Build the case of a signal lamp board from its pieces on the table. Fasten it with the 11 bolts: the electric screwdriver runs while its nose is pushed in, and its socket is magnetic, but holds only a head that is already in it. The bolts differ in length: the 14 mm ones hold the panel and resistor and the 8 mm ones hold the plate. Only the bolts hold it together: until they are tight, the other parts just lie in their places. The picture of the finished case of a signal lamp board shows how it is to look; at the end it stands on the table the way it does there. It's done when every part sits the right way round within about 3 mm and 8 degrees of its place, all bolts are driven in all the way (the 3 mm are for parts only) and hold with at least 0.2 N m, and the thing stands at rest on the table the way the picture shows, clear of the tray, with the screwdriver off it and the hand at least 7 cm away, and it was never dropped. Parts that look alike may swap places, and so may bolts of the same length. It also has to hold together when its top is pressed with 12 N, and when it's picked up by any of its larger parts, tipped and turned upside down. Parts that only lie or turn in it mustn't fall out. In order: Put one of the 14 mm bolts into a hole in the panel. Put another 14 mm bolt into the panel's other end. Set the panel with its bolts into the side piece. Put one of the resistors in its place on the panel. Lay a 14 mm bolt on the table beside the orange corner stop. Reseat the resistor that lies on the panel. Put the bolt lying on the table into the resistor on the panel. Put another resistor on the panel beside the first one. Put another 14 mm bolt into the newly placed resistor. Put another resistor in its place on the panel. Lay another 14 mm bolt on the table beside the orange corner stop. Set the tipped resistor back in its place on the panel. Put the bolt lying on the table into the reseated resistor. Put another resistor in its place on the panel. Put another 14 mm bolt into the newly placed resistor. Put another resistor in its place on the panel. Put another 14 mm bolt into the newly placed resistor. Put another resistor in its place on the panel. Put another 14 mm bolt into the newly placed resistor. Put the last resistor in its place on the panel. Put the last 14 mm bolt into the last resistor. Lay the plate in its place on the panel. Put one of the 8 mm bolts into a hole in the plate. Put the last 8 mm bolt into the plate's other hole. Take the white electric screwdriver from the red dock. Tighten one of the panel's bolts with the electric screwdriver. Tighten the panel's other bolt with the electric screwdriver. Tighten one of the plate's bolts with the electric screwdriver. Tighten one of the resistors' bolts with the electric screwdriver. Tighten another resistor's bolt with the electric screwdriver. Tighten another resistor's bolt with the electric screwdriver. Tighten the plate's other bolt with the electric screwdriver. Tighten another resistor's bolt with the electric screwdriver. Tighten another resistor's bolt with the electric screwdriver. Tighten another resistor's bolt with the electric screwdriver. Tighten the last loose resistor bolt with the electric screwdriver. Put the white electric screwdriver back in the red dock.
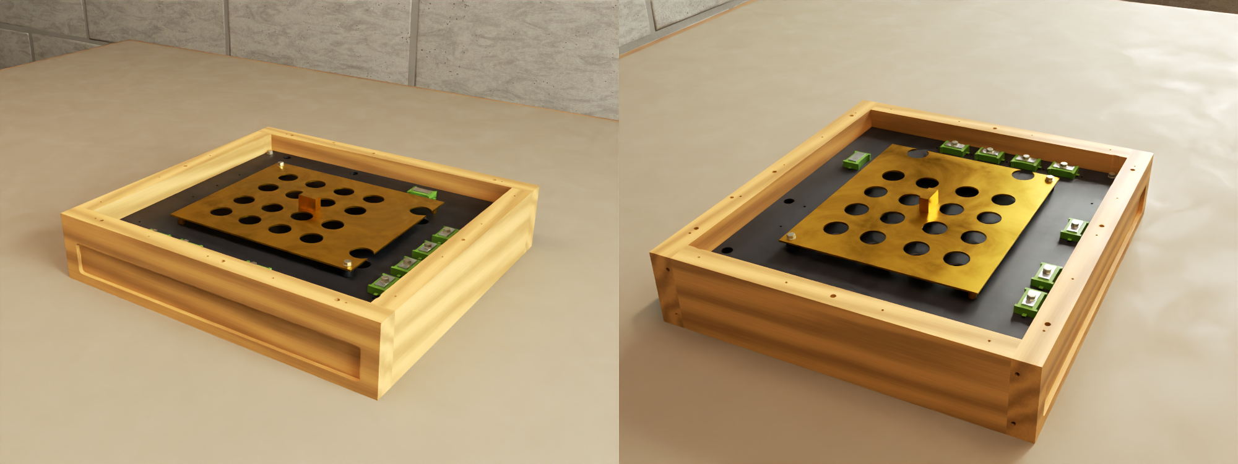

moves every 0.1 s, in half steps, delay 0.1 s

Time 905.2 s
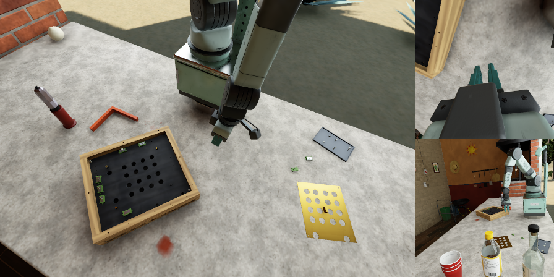C557 R521636334486599505539501592015e535501354

R608502501501468504500
R606502502501470504500
R603504502501470504500
R605504501501470504500
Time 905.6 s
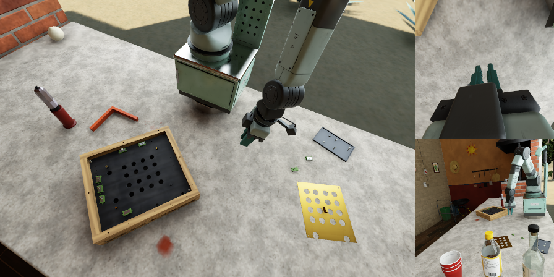C557 R544637335481598502516501599015e554503363

R605504501500470506496
R608506504500470506500
R605506504500472506500
R603506505499472504500
